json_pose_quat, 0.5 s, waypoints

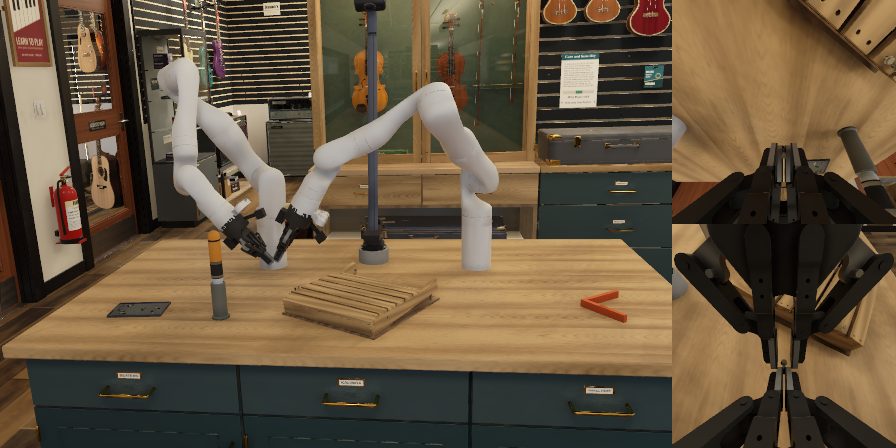R 340 -276 117, 0 69 -73, 100 0 0, 2. L 341 -236 130, 0 -50 -87, 100 0 0, 14. Camera 2002 176 633, -96 -14 -24, -14 99 -4
{"right": {"position": [0.340, -0.276, 0.117], "rotation": [0.261, -0.657, -0.657, -0.262], "gripper": 0.002}, "left": {"position": [0.341, -0.236, 0.130], "rotation": [0.182, 0.682, 0.684, -0.183], "gripper": 0.014}}

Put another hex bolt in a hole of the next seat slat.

{"right": {"position": [0.341, -0.276, 0.118], "rotation": [0.262, -0.657, -0.656, -0.262], "gripper": 0.000}, "left": {"position": [0.341, -0.236, 0.129], "gripper": 0.006}}
